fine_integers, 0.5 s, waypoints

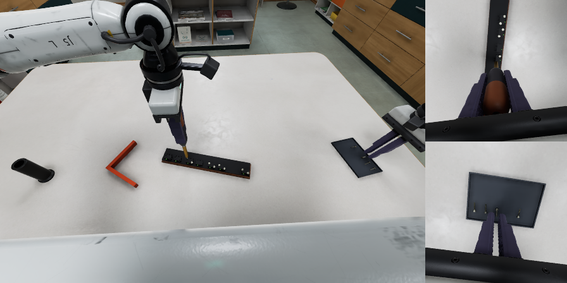R 393 -575 36, 0 1 -100, 98 19 0, 9. L 407 69 176, 0 0 -100, -100 0 0, 32. Base. Camera 141 -4 525, 56 -3 -83, -5 -100 0
39319,-57519,3559,-19993,-24149,-37,891,40691,6937,17597,22188,-22228,27,3179,0,0,0

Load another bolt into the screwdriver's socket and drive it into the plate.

39319,-57517,3259,-20004,-24162,-26,946,40675,6939,17703,22188,-22230,29,2210,-1,-8,1
